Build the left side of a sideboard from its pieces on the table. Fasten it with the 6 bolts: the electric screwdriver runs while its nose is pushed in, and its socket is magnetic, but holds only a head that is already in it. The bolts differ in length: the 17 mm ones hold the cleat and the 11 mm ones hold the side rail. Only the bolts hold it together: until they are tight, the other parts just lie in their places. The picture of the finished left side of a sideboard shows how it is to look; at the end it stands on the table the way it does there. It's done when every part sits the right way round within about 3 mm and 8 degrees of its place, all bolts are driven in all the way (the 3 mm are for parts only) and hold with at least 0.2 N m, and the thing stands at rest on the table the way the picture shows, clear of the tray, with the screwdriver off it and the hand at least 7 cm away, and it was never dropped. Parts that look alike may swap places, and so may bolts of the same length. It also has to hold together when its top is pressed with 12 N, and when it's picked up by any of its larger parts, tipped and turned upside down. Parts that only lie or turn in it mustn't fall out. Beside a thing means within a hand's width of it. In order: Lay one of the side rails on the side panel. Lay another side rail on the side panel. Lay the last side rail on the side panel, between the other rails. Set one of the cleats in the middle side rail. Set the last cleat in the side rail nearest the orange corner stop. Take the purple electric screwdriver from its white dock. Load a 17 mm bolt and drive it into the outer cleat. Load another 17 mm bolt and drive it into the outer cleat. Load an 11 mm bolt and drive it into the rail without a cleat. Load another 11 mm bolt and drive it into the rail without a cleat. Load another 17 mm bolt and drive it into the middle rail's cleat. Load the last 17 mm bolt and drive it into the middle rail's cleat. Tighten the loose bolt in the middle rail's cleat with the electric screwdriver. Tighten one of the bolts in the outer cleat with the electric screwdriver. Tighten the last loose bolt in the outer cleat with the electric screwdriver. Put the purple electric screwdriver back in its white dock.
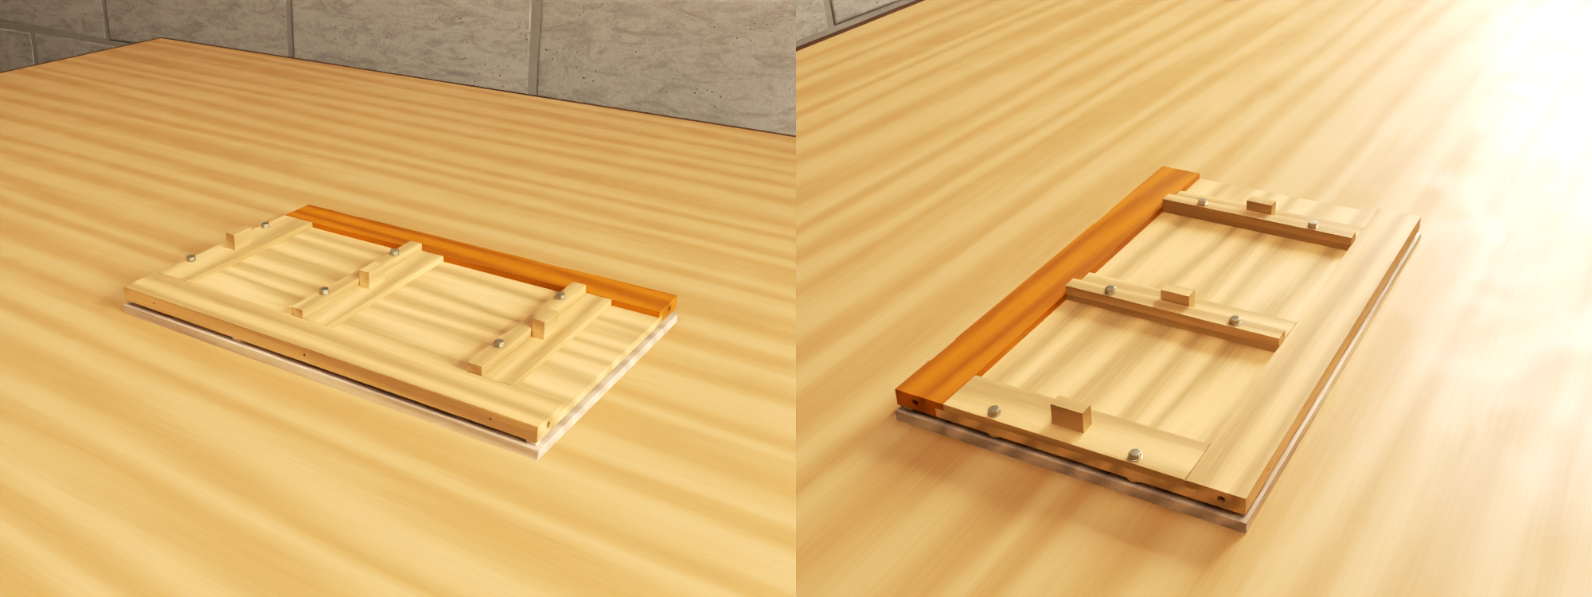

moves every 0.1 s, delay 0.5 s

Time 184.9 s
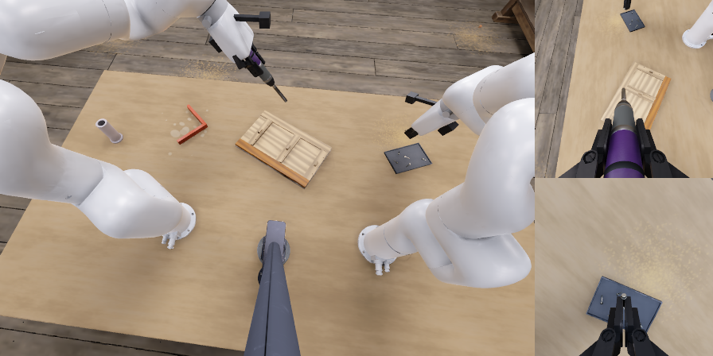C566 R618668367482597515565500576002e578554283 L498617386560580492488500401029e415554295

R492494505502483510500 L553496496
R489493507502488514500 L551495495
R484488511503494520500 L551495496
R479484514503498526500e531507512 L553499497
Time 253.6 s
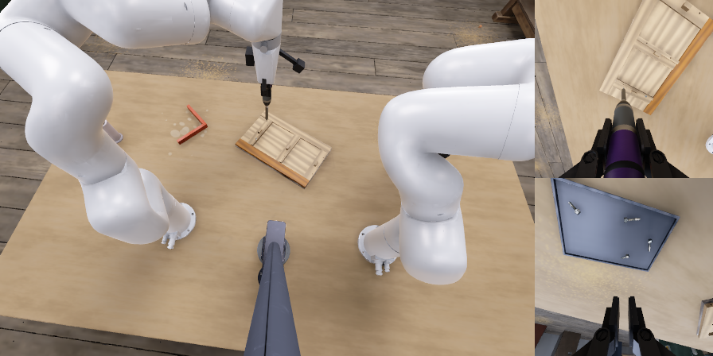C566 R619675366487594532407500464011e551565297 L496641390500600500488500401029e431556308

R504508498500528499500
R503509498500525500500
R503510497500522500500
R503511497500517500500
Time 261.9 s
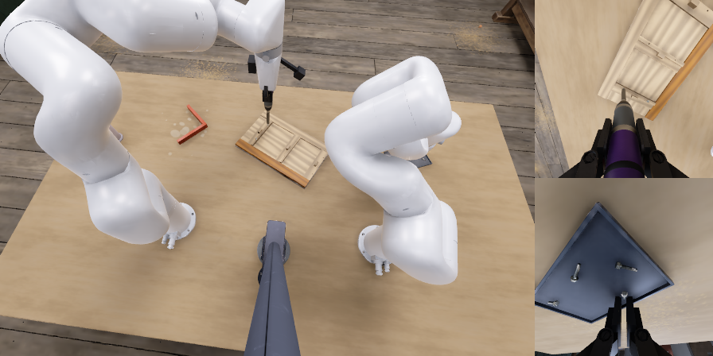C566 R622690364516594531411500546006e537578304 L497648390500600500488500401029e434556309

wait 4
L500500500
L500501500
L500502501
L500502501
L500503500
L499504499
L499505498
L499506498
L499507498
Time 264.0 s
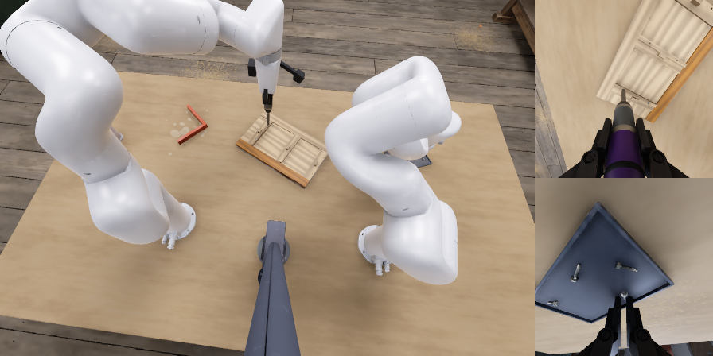C566 R622690364516594531411500546006e537578304 L497650390500600500488500401029e434556309

hold
hold
hold
hold
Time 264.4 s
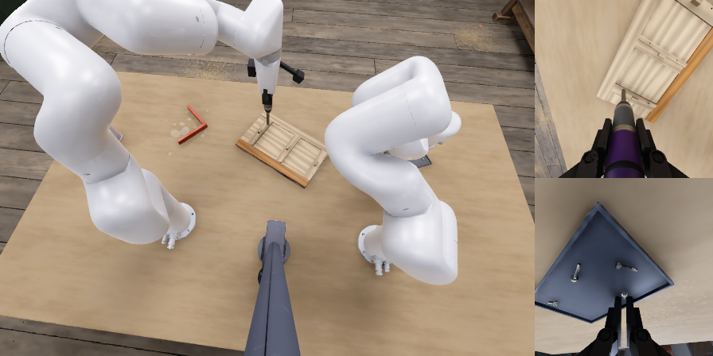C566 R622690364516594531411500546006e537578304 L497650389501600501488501401029e434556309

hold
hold
hold
L499506498
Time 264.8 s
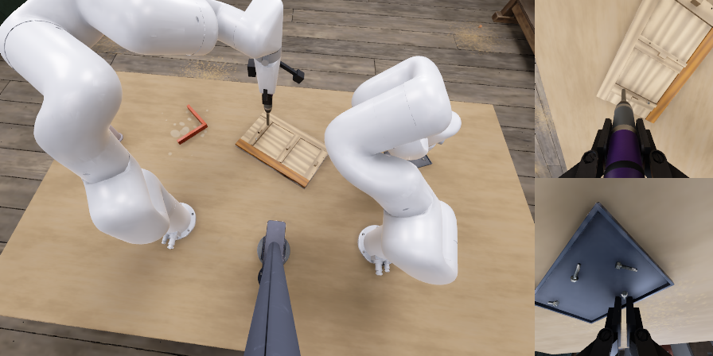C566 R622690364516594531411500546006e537578304 L497650389501600501488501401029e434556309

hold
hold
L499506499
L499505499
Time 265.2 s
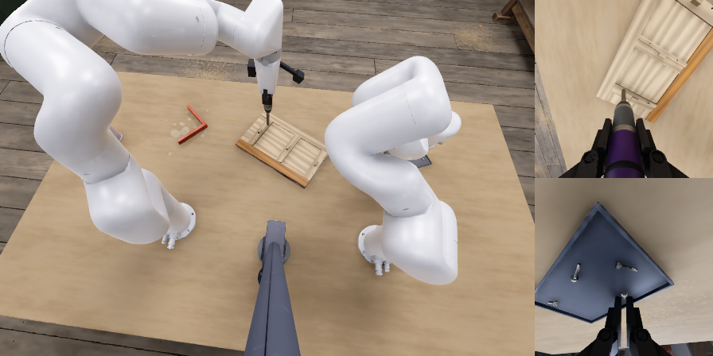C566 R622690364516594531411500546006e537578304 L497650389501600501488501401029e434556309

L499503499
L499501499
L500501499
L500501499
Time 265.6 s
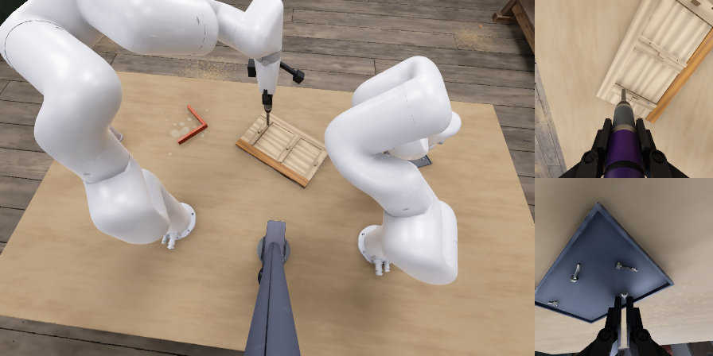C566 R622690364516594531411500546006e537578304 L497650389501600501488501401029e434556309

hold
hold
hold
hold
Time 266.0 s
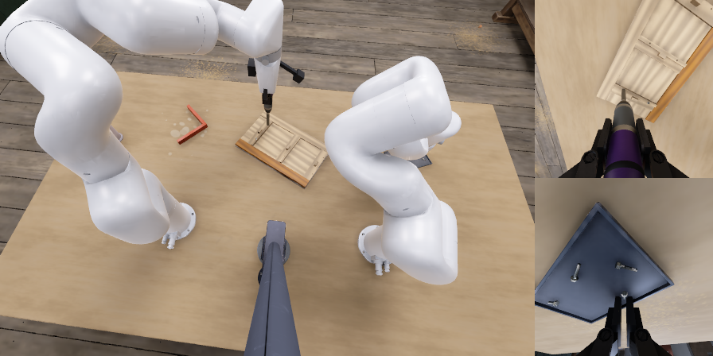C566 R622690364516594531411500546006e537578304 L497650390501600500488500401029e434556309

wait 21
L499501500
L498500500500500499500
L496499500499500497500
L492499501499500494500
L489499502499500492500
L486500502498500489500
L484501503498500488500
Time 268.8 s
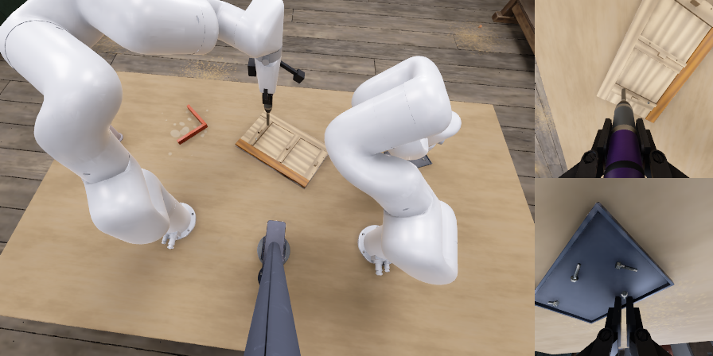C566 R622690364516594531411500546006e537578304 L497650390501600500488501401029e433556309

L483501503498500486500
L485502503499500487500
L486502502499500489500
L487502502499500490500
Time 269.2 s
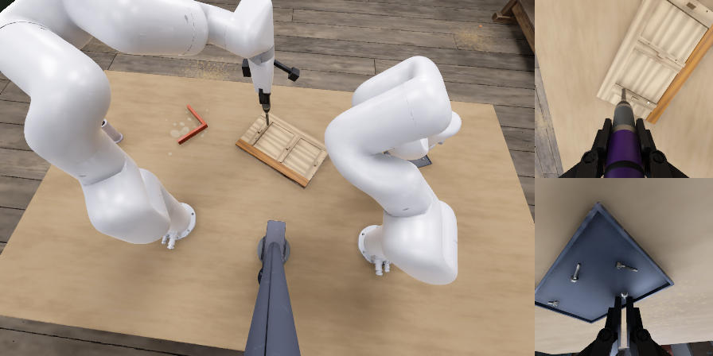C566 R622690364516594531411500546006e537578304 L493650390510599499488501401029e428555307

R499500499 L488500501499500491500
R499499499 L491498501499500493500
R499499498 L493494501499500495500
R499499497 L495493502499500495500e491500500
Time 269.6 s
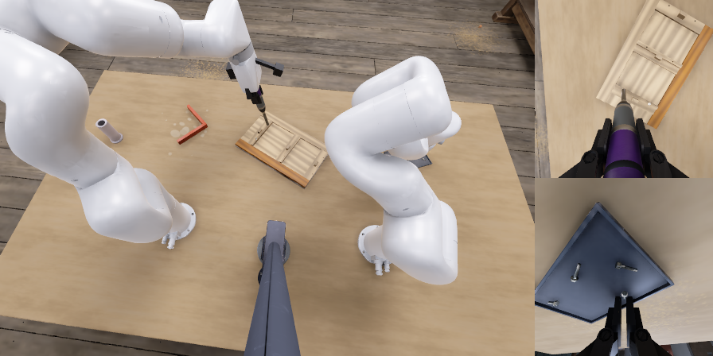C566 R622690364516594531411500546006e537578304 L486651391530595497488500401029e422554305

R498500497 L497494502
R498500498
hold
R500501499500500500494
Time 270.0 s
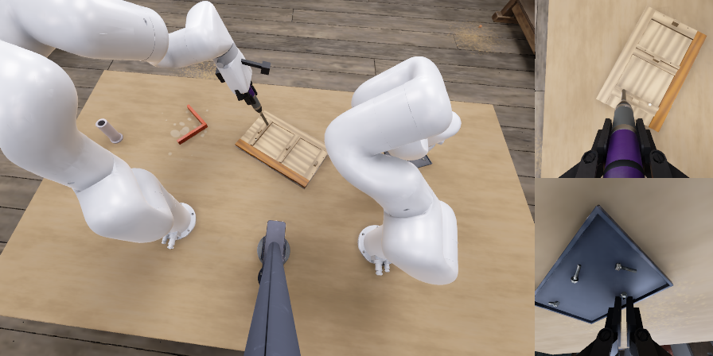C566 R622690363516594531411500546006e537578304 L482652391539592496488500401029e419554304

hold
hold
hold
hold
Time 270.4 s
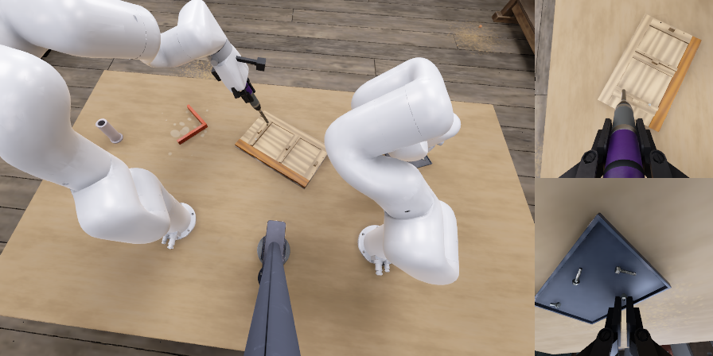C566 R621690362516594531411500546006e536578303 L481650392542591495488500401029e417554304

hold
hold
hold
hold
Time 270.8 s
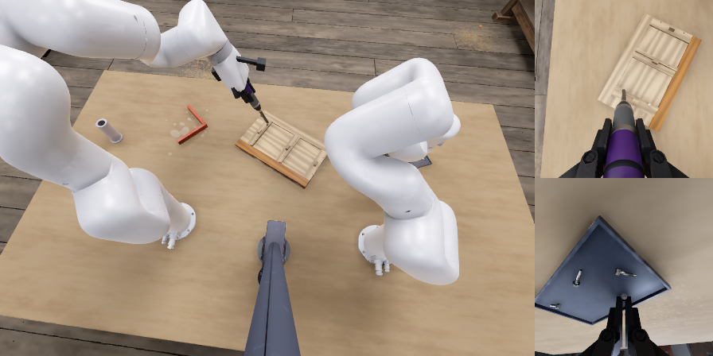C566 R621690362516594531411500546003e537578303 L481650392542591495488500401029e417554304

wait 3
R500498500500499500500
R500493500500497500500
R500490500500492500500
R500491501499486500500
R500493501499480500500
R499494501500476501500
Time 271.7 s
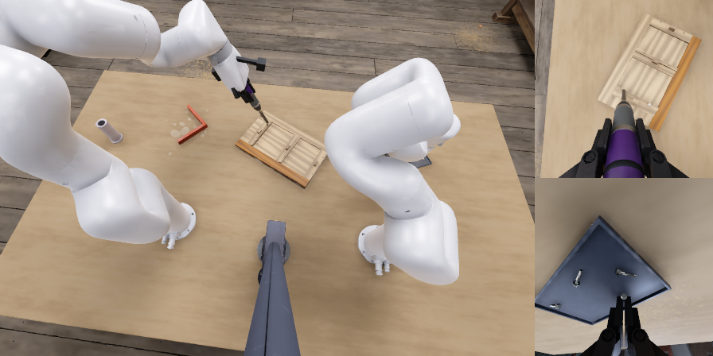C566 R621690362516594531411500546002e537578303 L481650392542591495488500401029e417554304

R499495500501473501500
R499495500500471501500
R498494501500470500500
R499494500500470500500
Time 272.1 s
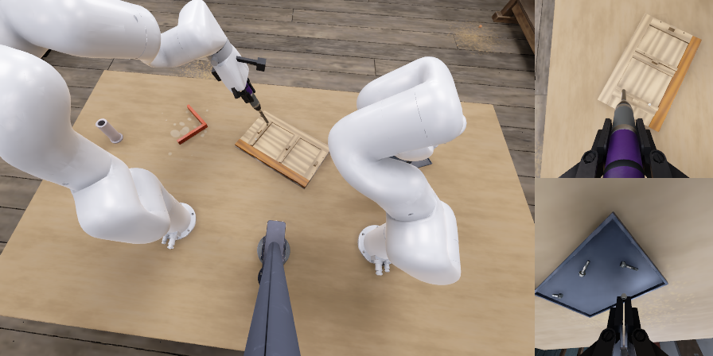C566 R621687362512594532406501533002e539574301 L481650392542591495488500401029e418554304

R498495500500469500500
R499494501500469500500
R498494501500470500500
R498494500500470500500
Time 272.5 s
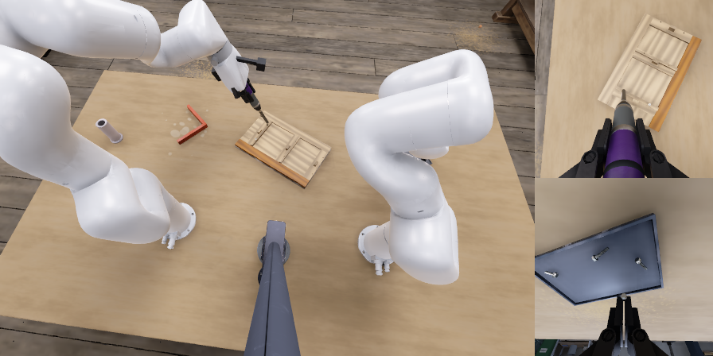C566 R621685363498594534400500494002e546570302 L481650392542591495488500401029e417554304

R497495500500469500500
R497495501500469501500
R498495501499469501500
R498495501499469500500e513498507
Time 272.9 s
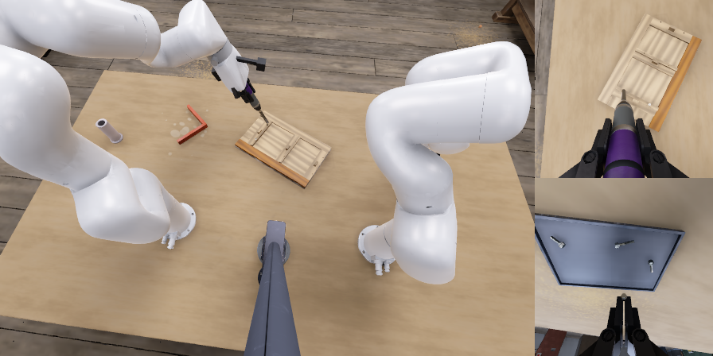C566 R620682363484594531412500452002e554566303 L481650392542591495488500401029e417554304

R498495501500470500500
R498495501500470500500
R499495501500469500500
R498495501500470500500
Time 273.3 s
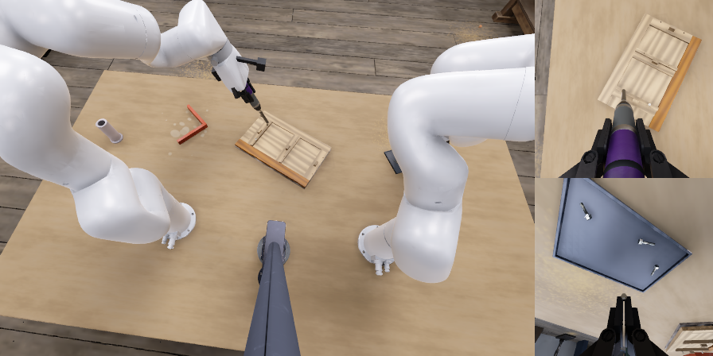C566 R619680363472594521441500419002e562563305 L481650392542591495488500401029e417554304

R498496500500470500500
R498496501500470499500
R498496501500470499500e499503505
R499495502500469498500
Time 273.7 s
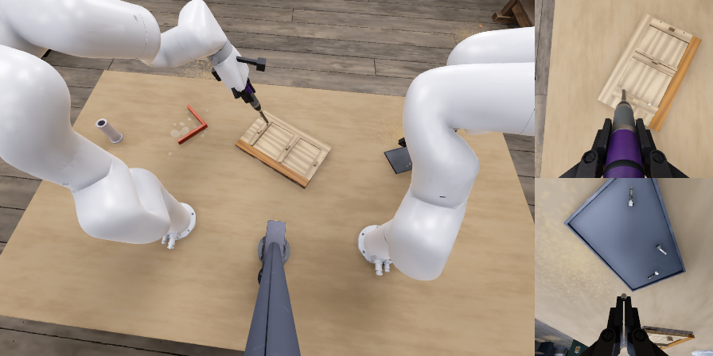C566 R618678363466594507481500402002e567563307 L481650392542591495488500401029e417554304

R498496501501470497500
R498496502502470496500
R499496502503471496500
R498496503504471495500
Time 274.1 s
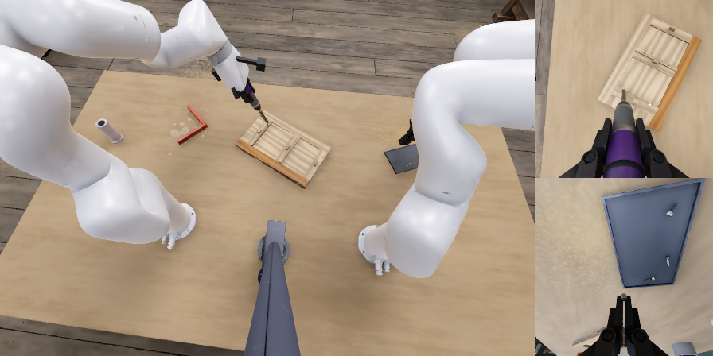C566 R618676364467594491530501404002e569563309 L481650392542591495488500401029e417554304

R499496502505471495500e498494484
R498496503506470496500
R498496503506470497500
R498497503506471497500
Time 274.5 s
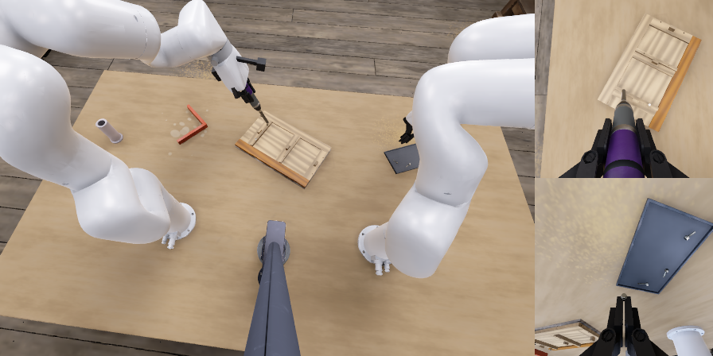C566 R617675364476595482563501423002e568562307 L481650392542591495488500401029e418554304

R498497502507471498500
R499497503507471499500
R499497503507471499500
R497496503507471500500
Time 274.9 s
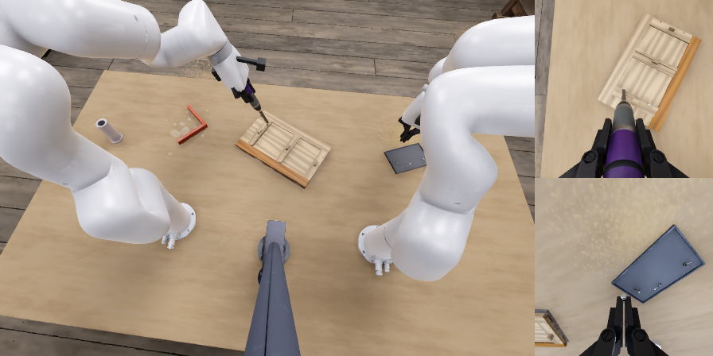C566 R616673366491598483592501461002e569559299 L481650392542591495488500401029e418554304

R497496502507471501500
R498496503507470502500
R497497504507470502500
R498497503506471503500
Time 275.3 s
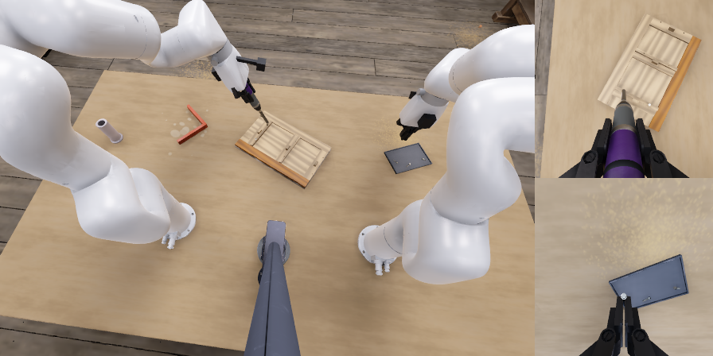C566 R616672367498599490600501497002e572556292 L481650392542591495488500401029e418554304

R497497503506471504500
R497497502506470505500
R496497503505470506500
R496496504504470506500
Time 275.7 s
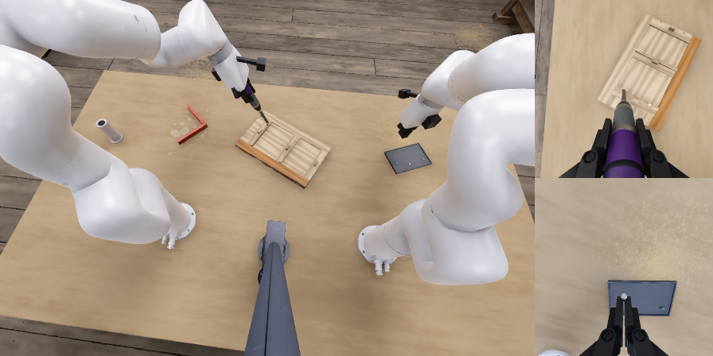C566 R614670368499600501590500544002e570556287 L481650392542591495488500401029e418554304

R496496503504471506500
R496496503503473506500
R496496503503475507500
R496496503502478508500
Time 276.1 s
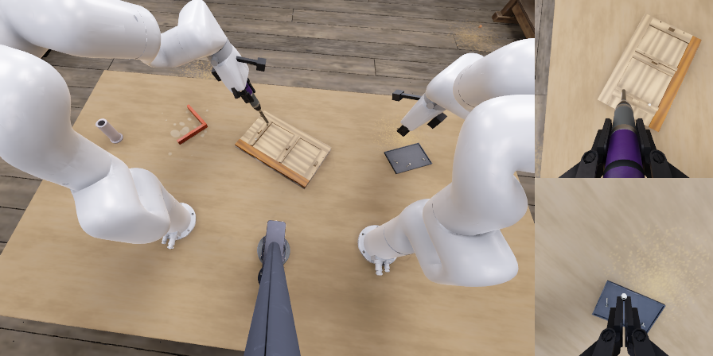C566 R613669369491599508564500577002e573555285 L481650392542591495488500401029e417554304

R495495504502483511500
R493492506502490515500
R491489507503495520500
R488486510503498525500
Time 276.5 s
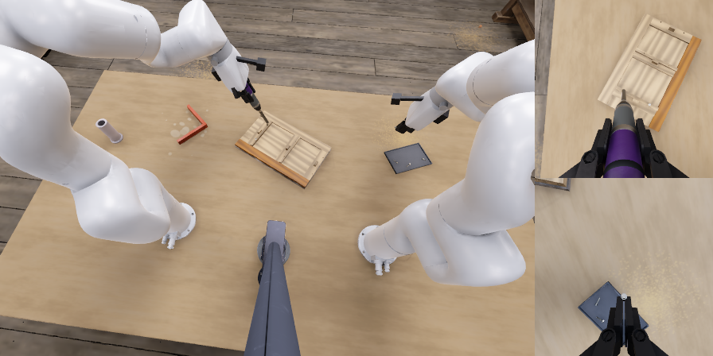C566 R611667371481598507533500594002e579555286 L481650392542591495488500401029e417554304

R490487509503500524500
R494493505501500515500e522504504
hold
R498500501500500501500
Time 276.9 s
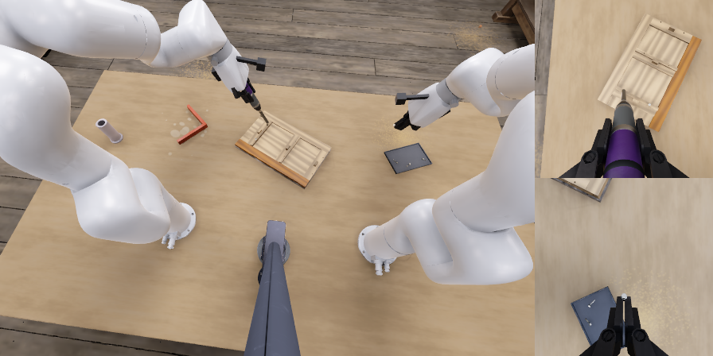C566 R609664372463593505513500599002e589555288 L481650392542591495488500401029e417554304

R501500500
hold
hold
hold
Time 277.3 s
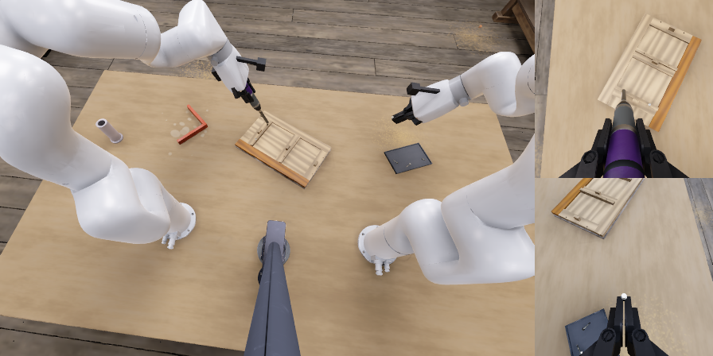C566 R605660375440580507512500599002e599557290 L481650392542591495488500401029e417554304

R495494503501500509500
R488487507503500521500
R487485507503500524500
R487486506502500519500
R490488504501500511500
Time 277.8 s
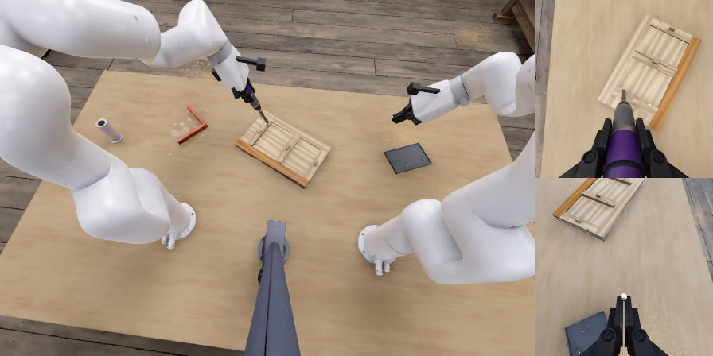C566 R605660375440580507512500599002e599557290 L481650392542591495488500401029e417554304

R493492501 L499499500
R496496501
R498499500
L500500500
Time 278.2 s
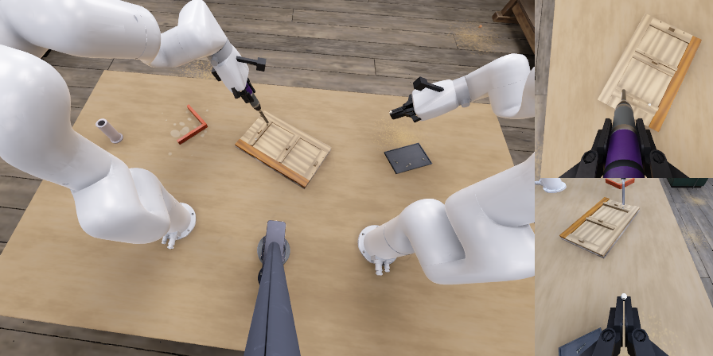C566 R601655378423563510512500599002e610560291 L481650392542591495488500401029e417554304

hold
hold
hold
hold
